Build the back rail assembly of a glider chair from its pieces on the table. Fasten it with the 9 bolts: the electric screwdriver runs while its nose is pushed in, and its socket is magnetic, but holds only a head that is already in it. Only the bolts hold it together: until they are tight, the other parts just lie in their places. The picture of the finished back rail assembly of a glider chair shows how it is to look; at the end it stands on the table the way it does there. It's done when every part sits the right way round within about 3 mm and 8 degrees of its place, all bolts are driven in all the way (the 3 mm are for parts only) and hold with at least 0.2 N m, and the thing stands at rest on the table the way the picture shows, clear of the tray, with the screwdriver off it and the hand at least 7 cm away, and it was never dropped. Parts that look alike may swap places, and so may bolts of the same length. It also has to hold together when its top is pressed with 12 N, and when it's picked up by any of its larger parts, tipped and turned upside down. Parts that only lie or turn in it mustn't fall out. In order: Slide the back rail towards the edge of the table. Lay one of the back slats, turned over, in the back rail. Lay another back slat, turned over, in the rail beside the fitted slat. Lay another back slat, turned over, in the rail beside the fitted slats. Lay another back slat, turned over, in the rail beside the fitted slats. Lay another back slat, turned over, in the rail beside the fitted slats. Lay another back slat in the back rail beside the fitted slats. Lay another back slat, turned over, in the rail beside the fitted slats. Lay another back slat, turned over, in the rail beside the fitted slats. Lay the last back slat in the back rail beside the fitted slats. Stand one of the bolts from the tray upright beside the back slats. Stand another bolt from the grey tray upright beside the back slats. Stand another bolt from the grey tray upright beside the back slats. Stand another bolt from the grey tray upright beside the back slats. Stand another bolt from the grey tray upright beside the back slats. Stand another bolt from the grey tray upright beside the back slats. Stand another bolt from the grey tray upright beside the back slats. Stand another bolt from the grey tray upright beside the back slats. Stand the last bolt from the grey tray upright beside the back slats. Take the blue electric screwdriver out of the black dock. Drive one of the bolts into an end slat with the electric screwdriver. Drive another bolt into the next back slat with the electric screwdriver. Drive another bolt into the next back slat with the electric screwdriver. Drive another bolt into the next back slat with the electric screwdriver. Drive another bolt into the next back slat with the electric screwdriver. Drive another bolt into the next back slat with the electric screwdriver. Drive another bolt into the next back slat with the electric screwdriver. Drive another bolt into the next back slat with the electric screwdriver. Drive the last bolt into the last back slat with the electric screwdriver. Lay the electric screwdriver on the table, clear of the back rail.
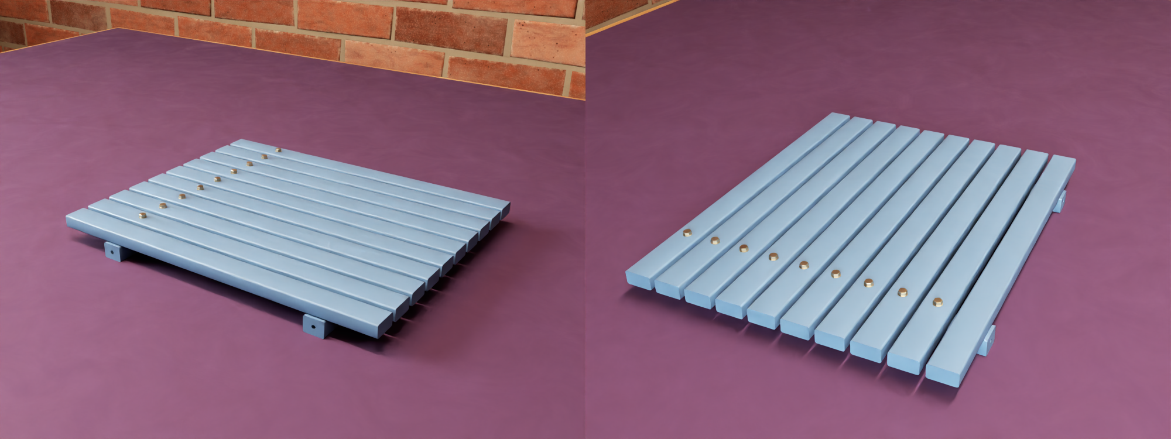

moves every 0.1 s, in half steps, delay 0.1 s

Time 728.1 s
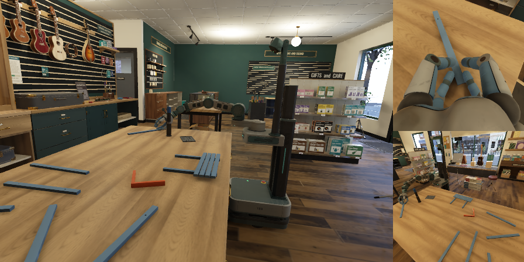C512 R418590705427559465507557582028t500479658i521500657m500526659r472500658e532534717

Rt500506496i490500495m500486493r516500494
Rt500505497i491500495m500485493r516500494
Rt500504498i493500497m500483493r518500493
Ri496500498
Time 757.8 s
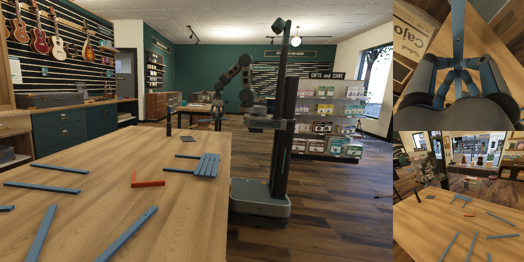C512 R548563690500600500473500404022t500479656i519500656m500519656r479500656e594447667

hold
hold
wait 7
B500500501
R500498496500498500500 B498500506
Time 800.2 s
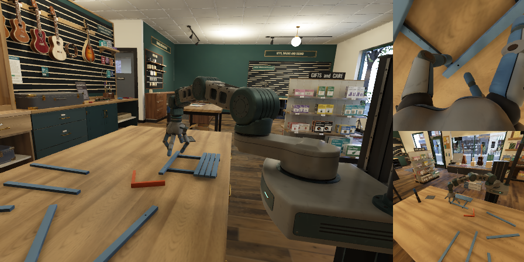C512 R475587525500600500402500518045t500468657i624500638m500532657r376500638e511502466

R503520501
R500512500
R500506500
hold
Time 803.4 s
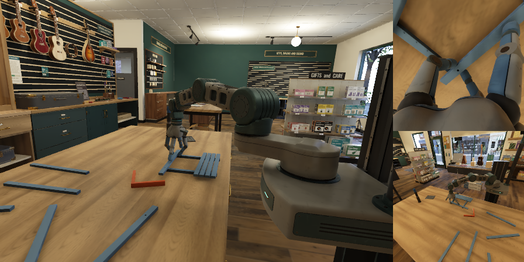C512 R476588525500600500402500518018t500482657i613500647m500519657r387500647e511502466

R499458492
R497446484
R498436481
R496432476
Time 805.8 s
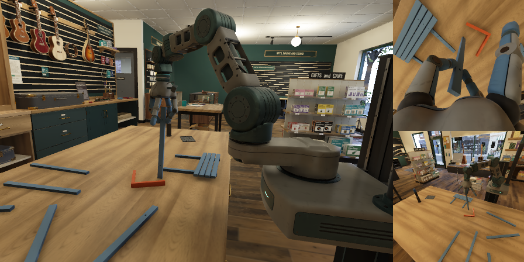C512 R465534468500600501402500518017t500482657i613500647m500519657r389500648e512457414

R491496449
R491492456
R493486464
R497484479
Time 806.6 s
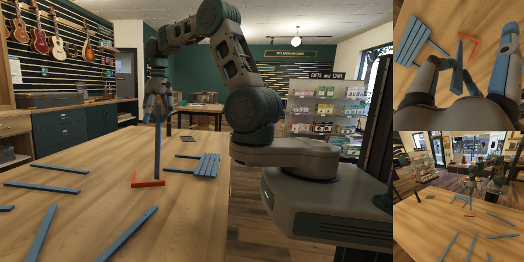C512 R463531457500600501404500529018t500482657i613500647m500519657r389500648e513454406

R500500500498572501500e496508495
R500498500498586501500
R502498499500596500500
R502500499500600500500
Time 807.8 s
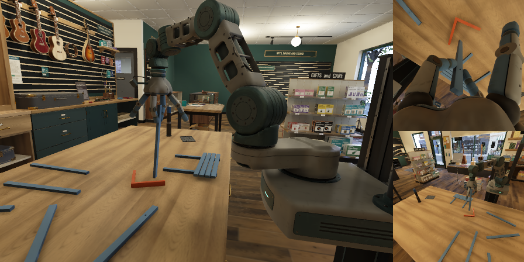C512 R463531457500600500521500598018t500482657i613500647m500519657r389500648e512456405

hold
R500498500500512500500
R500498500500550500500
R502500499500586500500
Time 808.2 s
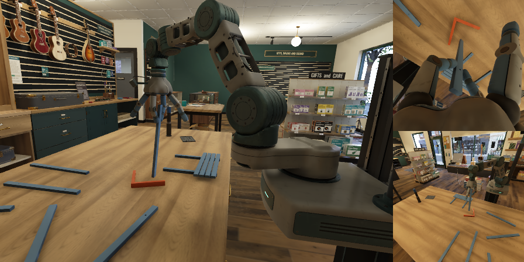C512 R463531457500600500536500593018t500482657i613500647m500519657r389500648e512456405

R502500499500600500500e499510494
R500498500500600500500
R499498498500596500500
R500500500502592499500
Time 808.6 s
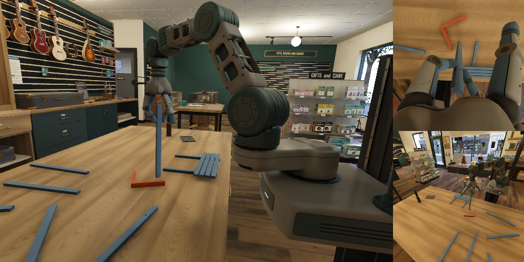C512 R463531457500600500589500545018t500482657i613500647m500519657r389500648e512458404

R500502500500584500500
R500500500500574500500
R500500500500558500500
R499500498500542500500
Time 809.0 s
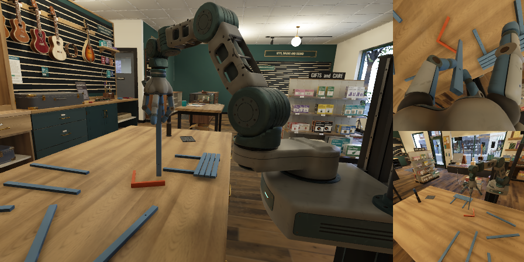C512 R463531457500600499600499492018t500482657i613500647m500519657r389500648e511458404

R501502497500522500500
R502506499
R501512506
R501514517
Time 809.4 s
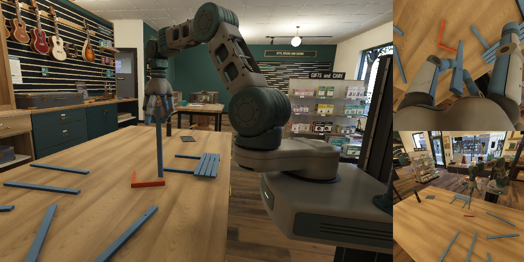C512 R463532457500600499598499482018t500482657i613500647m500519657r389500648e511458404

R506510532
R510506546
R510504557
R509506564
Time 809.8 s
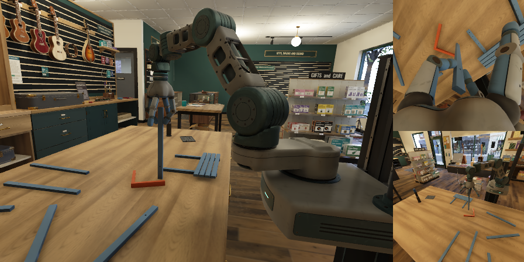C512 R465534466501600499598499483018t500482657i613500647m500519657r389500648e510460411

R510510568
R513512569
R513518569
R512524567
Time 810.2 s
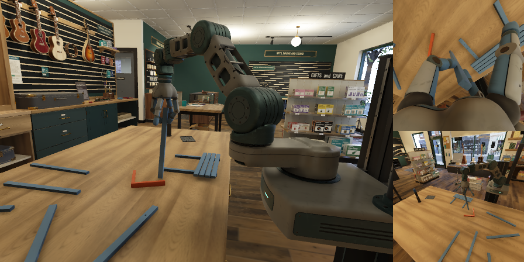C512 R467537480501600499598499483018t500482657i613500647m500519657r389500648e509465423

R512526562
R512528561
R510532561e497536547
R510536561
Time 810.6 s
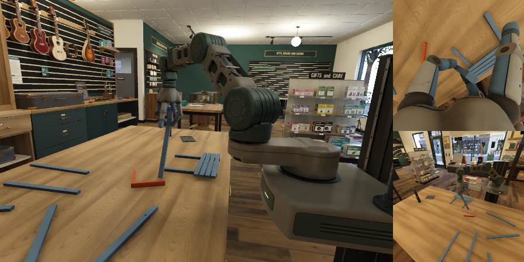C512 R470543494501600499598499483018t500482657i613500647m500519657r389500648e508471434

R510540557t500504498
R509542555
R507546556
R507550554t500503499
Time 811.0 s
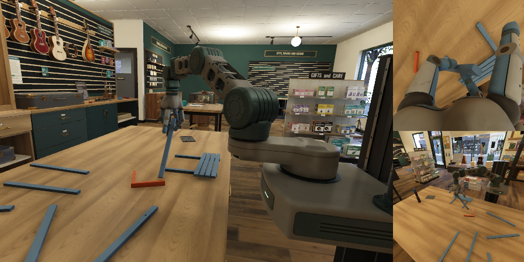C512 R472552506501600499598499483017t500483657i613500647m500519658r389500648e508479445

R508552551
R510554546
R510558542
R510560537
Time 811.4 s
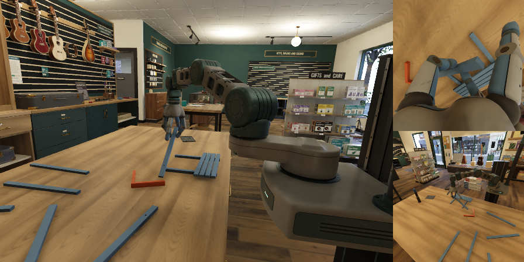C512 R474564516501600499598499483018t500482657i613500647m500519658r389500648e508489455

R508560532
R505558526
R504556520
R504552514
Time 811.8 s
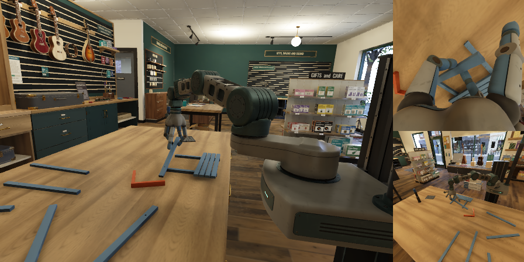C512 R475578522501600499598499483018t500482657i613500647m500519658r389500648e509497461

R503548512
R501544508
R501536506
R500528504
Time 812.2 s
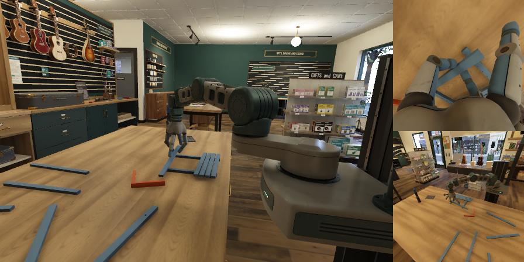C512 R475586524501600499598499483018t500482657i613500647m500519657r389500648e510503464

R501522502
R501518502
R500512500
R499506503
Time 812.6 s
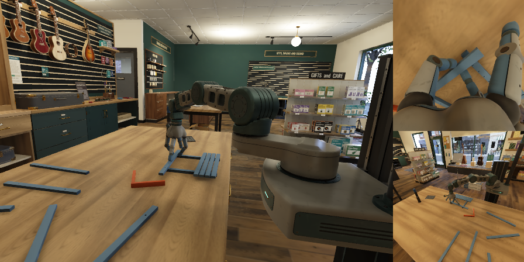C512 R476590524501600499598499483018t500482658i613500647m500519658r388500647e510506465

hold
R500502500503502501500
R500502500
Rt500504498
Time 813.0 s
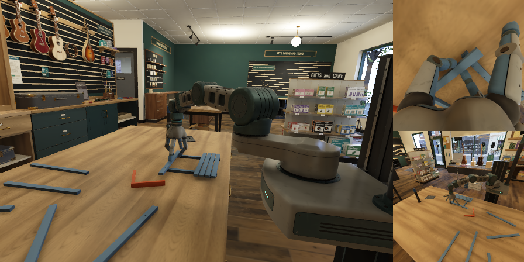C512 R476590524500600499598500482018t500482658i613500647m500519658r388500647e510506465

hold
Rr501500501
R498500501502500499500t500502499m500498499
Rt500499500m500501500r501500500
Rt500497500m500502500r501500500
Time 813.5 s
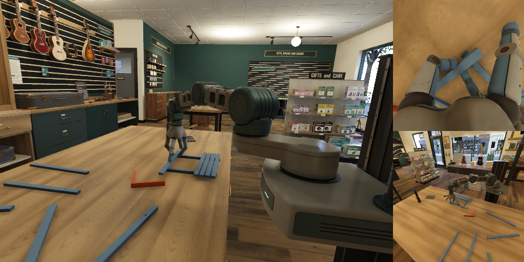C512 R476590524500600499598500482018t500482657i613500647m500519658r388500647e510506465

Rt500495500m500504500r501500500
Rt500488500i503500497m500511500r498500499
Rt500488500i507500494m500511500r492500495
Ri508500493r492500495
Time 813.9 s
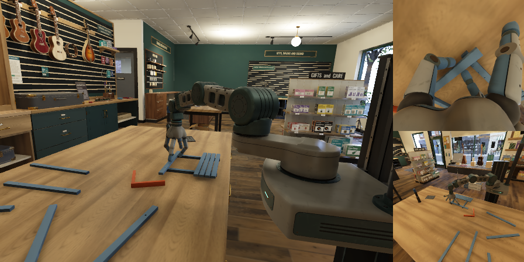C512 R476590524500600499598500482039t500471657i616500645m500528658r385500645e510506465

Ri507500494r491500493
R500500500i505500496
hold
hold
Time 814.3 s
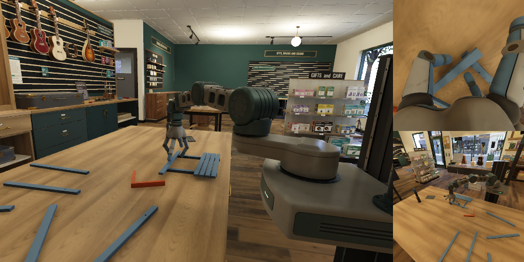C512 R476591524500600500598500482046t500467657i623500639m500532658r377500639e510506465

hold
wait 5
R500496500
R500490500
R499482498500496500500
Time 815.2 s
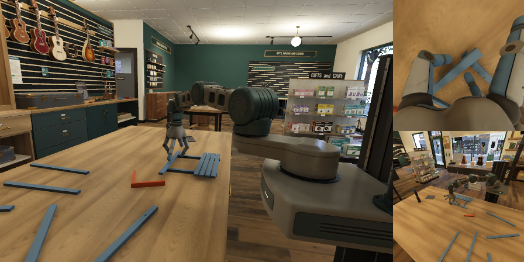C512 R475590525500600500598500482046t500467657i624500638m500532658r376500638e510505464

R500476496500492500500e498490490
R499474487500480500500
R497474479500466500500
R497480473500454500500
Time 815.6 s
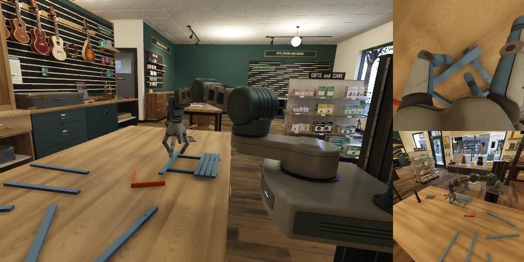C512 R475584522500600500600500497046t500467657i624500638m500532658r376500638e509501461

R497488469499444498500
R494492468499438498500
R493492466500436500500
R493492466500436500500
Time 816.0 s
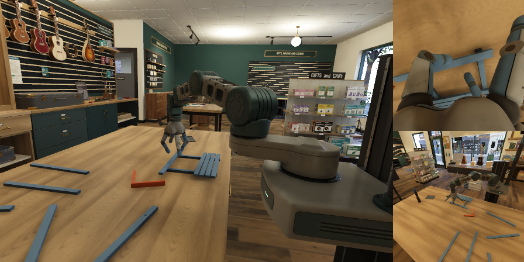C512 R474582514500600500589500546046t500467657i624500638m500532658r376500638e508494456

R495490463499436498500
R493490466499436498500
R493492464500436500500
R493492464500436500500
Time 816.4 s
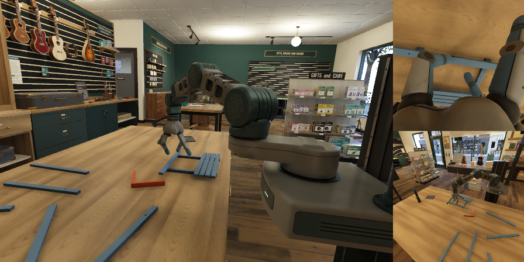C512 R473580508500600500562500578046t500467657i624500638m500532658r376500638e506488450

R493492466500436500500
R493490466499438498500
R494490466499438498500e495484474
R493490464499436498500
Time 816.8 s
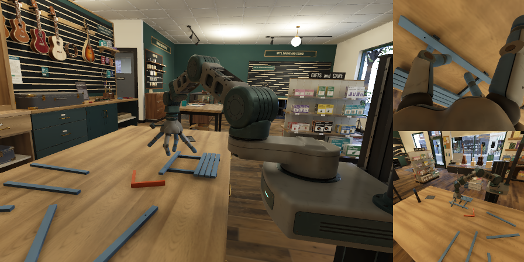C512 R471578500500600501520499598046t500467657i624500638m500532658r376500638e506483445

R495490463500436500500
R495490465500436500500
R495490465499436498500
R494492468499442498500
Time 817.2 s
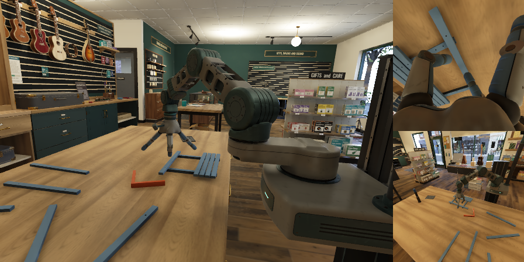C512 R470576493500600501472499596046t500467657i624500638m500532658r376500638e505478439

R493494470498450501500
R497496477498462501500
R498496486499476498500
R497498493499488498500
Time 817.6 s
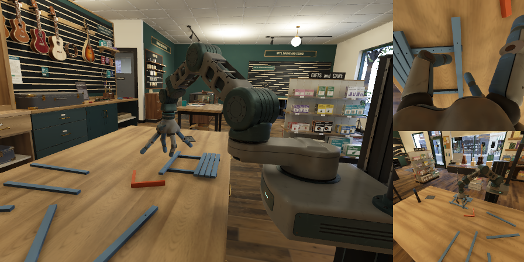C512 R469575488500600501445499583046t500467657i624500638m500532658r376500638e505475436

hold
R500500500500500500500
hold
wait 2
Rm500501500
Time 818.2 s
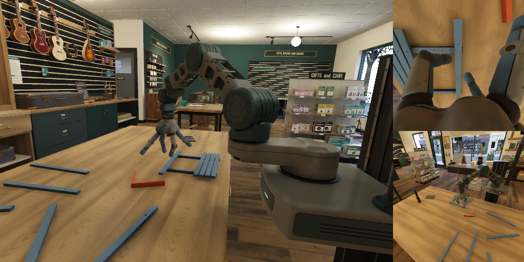C512 R469575487500600500443500582046t500467657i624500638m500532658r376500638e505475436

Rt500491503i496500504m500509503r504500504
Rt500475505i487500510m500529505r513500510
Rt500454503i477500516m500548503r523500516
Rt500453497i474500515m500549497r526500515
Ri481500510m500535494
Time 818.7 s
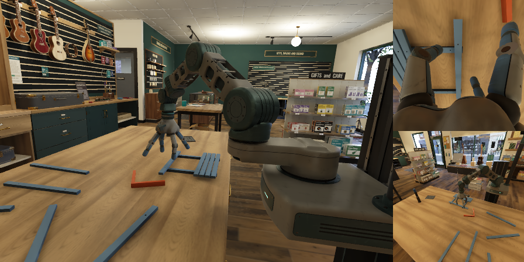C512 R469575488500600500443500582133t500423662i604500653m500575662r396500653e505475436

Rt500484496
hold
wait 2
Rm500501500
hold
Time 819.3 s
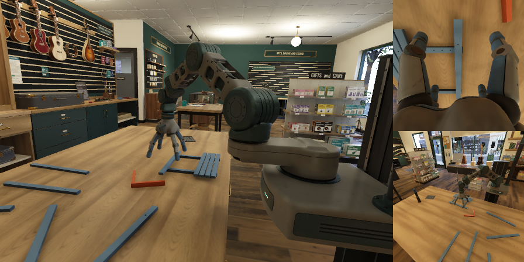C512 R469575488500600500443500583161t500407658i594500657m500594657r406500657e505475436

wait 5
Rt500501500i499500500m500499500r502500501
Rt500512500i488500500m500488500r513500501
R501502502i488500500m500488500r513500500
R502506504t500510499i489500499m500489499r511500499
R502508504t500510499i489500499m500489499r510500499
R502510504t500511500i488500500m500488500r511500500
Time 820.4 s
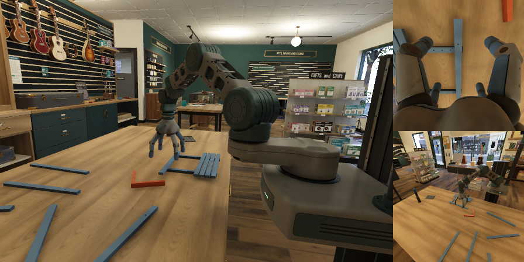C512 R469576488500600500444500583141t500420658i580500657m500580657r420500658e505476437

R501510506t500512500i488500500m500487500r512500500
R501510506t500512500i487500500m500487500r512500500
R501510506t500512500i488500500m500488500r512500500
R501510506t500512500i488500500m500488500r512500500
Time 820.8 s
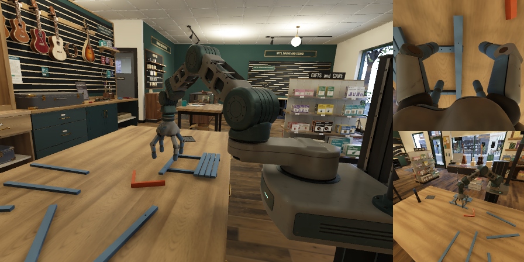C512 R469578489500600500444500583110t500436657i565500657m500565657r434500657e505477438

R501510508t500512500i488500500m500488500r512500500
R503510507t500512500i488500500m500488500r512500500
R502508505t500512500i488500500m500488500r512500500
R501508506t500512500i488500500m500488500r512500500
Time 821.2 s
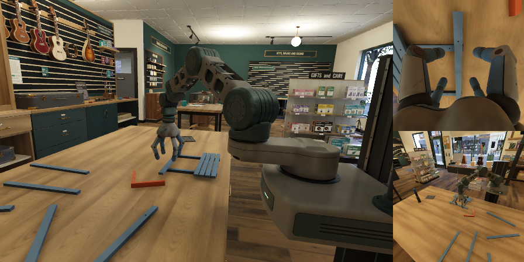C512 R470580491500600500443500582081t500451658i551500657m500551657r448500658e504479440

R501510506t500505500i488500500m500488500r512500500
R502512505t500505500i495500500m500495500r505500500
R502512504t500503500i495500500m500495500r505500500
R500514504t500504499i496500499m500496499r504500499
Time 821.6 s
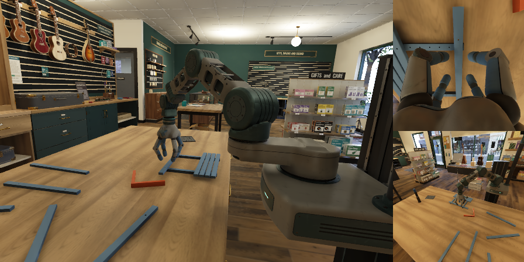C512 R470583492500600500444500583061t500460658i540500657m500540657r459500658e504480441

R499518503t500508498i489500497m500489497r512500497
R501522502t500511497i485500495m500485495r516500495
R502522499t500498501i502500501m500502501r498500501
R500516500
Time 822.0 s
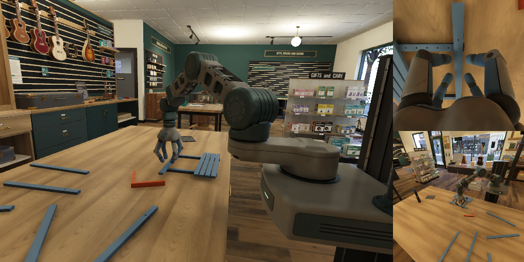C512 R470587492500600500443500582039t500470655i529500654m500528654r472500654e504483443

R500510500r491500503
R500506500
hold
hold
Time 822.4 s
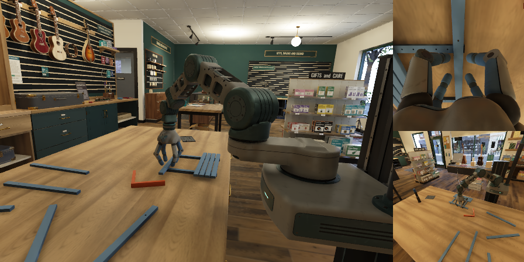C512 R470589492500600500443500582055t500463658i537500657m500537657r463500658e503484443

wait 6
Rt500504500i497500500m500497500r504500500
Rt500505500i495500500m500495500r505500500
Rt500505500i495500500r505500500
Rt500505500i495500500m500495500r505500500
Rt500505500i495500500m500495500r505500500
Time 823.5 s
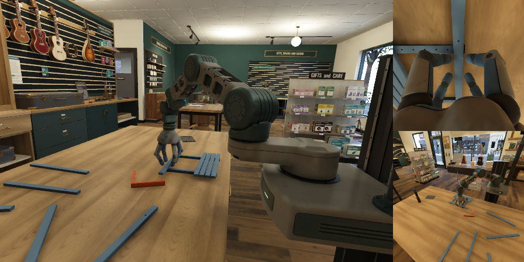C512 R470589492500600500443500582046t500468658i533500657m500533657r467500658e503484443

Rt500505500i495500500m500495500r505500500
Rt500505500i495500500m500495500r505500500
Rt500505500i495500500m500495500r505500500
Rt500505500i495500500m500495500r505500500
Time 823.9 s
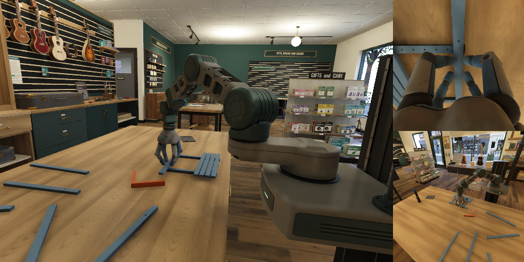C512 R470589492500600500443500582034t500474658i527500657m500527657r473500658e503484443

Rt500501500i495500500m500500499r506500500
Rt500504498i494500498m500494498r506500498
Rt500506497i492500496m500491496r508500496
Rm500492497r507500496
Rt500503499
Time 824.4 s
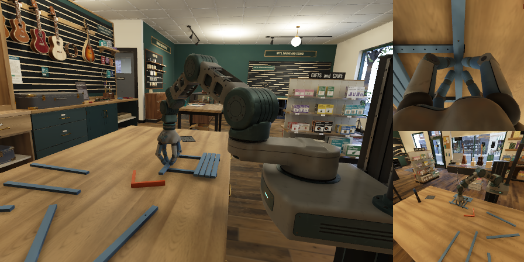C512 R470589492500600501444500583023t500480656i521500656m500521656r479500656e503483443

Rt500503499i495500498m500495498r505500498
Rt500504499i494500498m500494498r506500498
Rt500504498i493500497m500493497r507500497
Rt500505498i492500497m500491497r508500497
Rt500506498i491500496m500490496r510500496
Rt500507497i489500495m500489495r511500495
Ri488500494m500488494r512500494
R500504500t500508496i487500494m500487494r513500494
Rt500509496i486500493m500486493r514500493
Rt500510495i485500492m500484492r515500492
Ri484500491m500483491r517500491
Rt500511495i483500491m500482491
hold
Rt500511494
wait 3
R500502500
R500498500
R500490500
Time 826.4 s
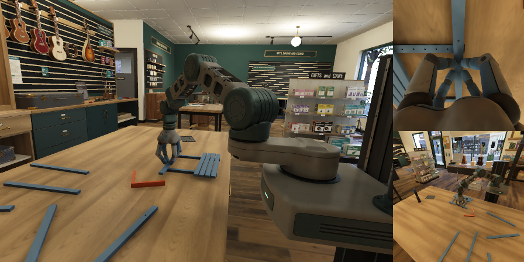C512 R470588492500600501443500582022t500480656i521500656m500521656r480500656e503483443

R501480502
R512474501499500498500
R529474500498500495500t500511495
R549480498497500488500
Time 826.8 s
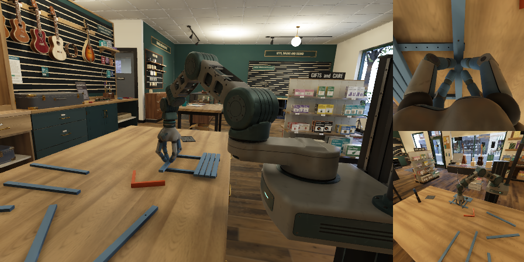C512 R472584493501600500443501583022t500480656i521500656m500521656r480500656e505480442

R569488498496500482500e511490495
R578496498496500480500
R574502498495500483500
R558504498496500486500
